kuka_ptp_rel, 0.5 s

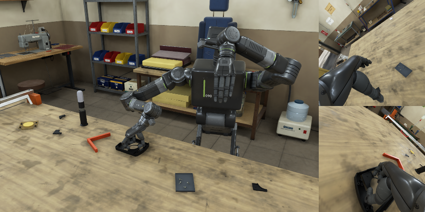R joints 44 60 -40 122 30 -108 105, 459 -369 12, 9 4 -99, 43 -90 1, 24, tips 16 20 107, 17 74 109, 6 45 63, -10 43 56, -22 42 51. L joints 124 16 -72 79 -105 102 -121, 552 35 382, 0 0 -100, -100 0 0, 96, tips 15 12 123, 21 -106 124, 4 -106 125, -13 -107 122, -28 -104 102. Torso joints 180. Base. Camera 1535 84 734, -88 -26 -39, -28 96 -2

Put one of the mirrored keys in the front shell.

R: PTP_REL {A1 0.04, A2 -0.08, A3 0.04, A4 0.03, A5 -0.01, A6 -0.13, A7 -0.03}
R: GRIP(28.5)
R: SET_thumb({thumb_x -0.2, thumb_y -5.1, thumb_z 0.7})
R: SET_index({index_x -0.5, index_y 4.9, index_z 0.0})
R: SET_middle({middle_x 0.0, middle_y -1.0, middle_z 6.9})
R: SET_ring({ring_x 0.1, ring_y -2.9, ring_z 4.8})
R: SET_little({little_x 1.9, little_y -3.1, little_z 3.0})
